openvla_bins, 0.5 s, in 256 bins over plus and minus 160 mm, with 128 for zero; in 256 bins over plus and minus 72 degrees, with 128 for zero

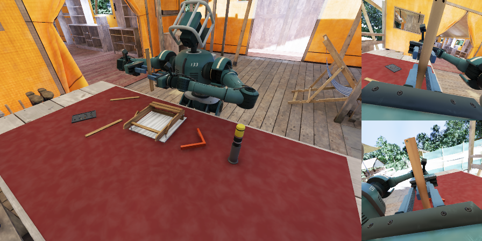R -182 -274 879, 82 30 -48, -56 48 -67, 36. L -157 -241 880, -82 -32 48, 58 -48 66, 21. Base. Camera 598, -2 -82 -57

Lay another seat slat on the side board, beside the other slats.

133 129 125 128 128 128 83 128 128 128 128 128 128 35 128 128 128
